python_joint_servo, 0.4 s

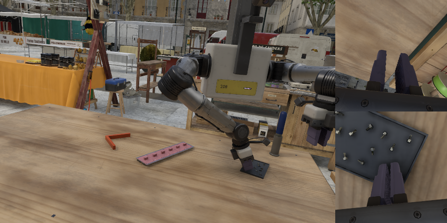R joints 86 20 -126 115 -122 34 21, 373 6 23, 1 43 -90, 100 -3 0, 4. L joints 97 19 -98 74 98 -87 53, 619 86 257, 0 0 -100, 0 100 0, 18. Torso joints 303. Base. Camera 1262 -411 501, -96 6 -28, 4 100 9
right.servo_j([1.508, 0.351, -2.201, 2.006, -2.126, 0.601, 0.373])
right.gripper.move(0.004)
left.servo_j([1.700, 0.336, -1.706, 1.284, 1.716, -1.522, 0.931])
left.gripper.move(0.018)
torso.move(0.303)
base.move(0.000, 0.000, 0.000)

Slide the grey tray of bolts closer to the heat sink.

right.servo_j([1.507, 0.366, -2.208, 2.006, -2.126, 0.594, 0.358])
right.gripper.move(0.007)
left.servo_j([1.700, 0.334, -1.705, 1.281, 1.718, -1.523, 0.930])
